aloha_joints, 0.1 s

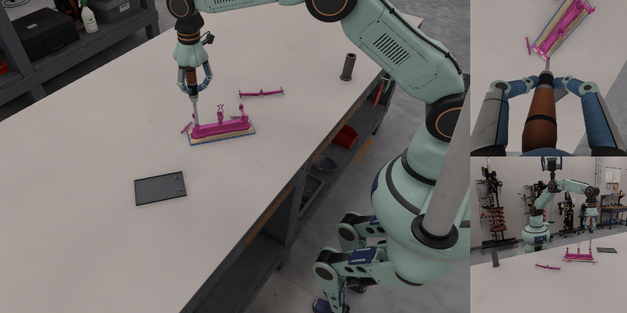R joints -16 42 57 -2 71 -137, 602 179 227, 1 2 -100, -90 45 0, 22, tips 0 -25 145, 15 7 144, -14 7 144. Torso joints 253. Base. Camera -13 787 836, 42 -55 -73, -80 -60 -1
[-0.282, 0.726, 1.002, -0.028, 1.244, -2.393, 0.16, 0.000, -0.025, 0.145, 0.015, 0.007, 0.144, -0.014, 0.007, 0.144, 0.253, 0.000, 0.000, 0.000]

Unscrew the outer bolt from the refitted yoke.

[-0.282, 0.722, 1.005, -0.027, 1.243, -2.393, 0.05, -0.001, 0.005, 0.128, -0.004, -0.009, 0.130, 0.009, -0.017, 0.122, 0.253, 0.000, 0.000, 0.000]
